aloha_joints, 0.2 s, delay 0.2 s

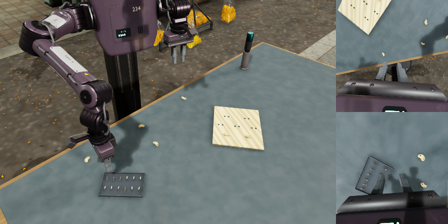R joints 102 31 -123 66 -69 20 29, 598 -275 56, 0 0 -100, -99 -12 0, 40. L joints 149 34 -122 128 -64 40 0, 362 121 249, 0 0 -100, 0 -100 0, 26. Torso joints 640. Base. Camera 1227 -329 772, -70 33 -64, 43 90 -1
[2.602, 0.592, -2.122, 2.232, -1.125, 0.698, -0.004, 0.24, 1.781, 0.546, -2.146, 1.156, -1.205, 0.351, 0.498, 0.36, 0.640, 0.000, 0.000, 0.000]

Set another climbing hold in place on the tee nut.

[2.603, 0.592, -2.122, 2.233, -1.125, 0.698, -0.003, 0.24, 1.833, 0.651, -2.176, 1.316, -1.186, 0.313, 0.335, 0.31, 0.640, 0.000, 0.000, -0.001]
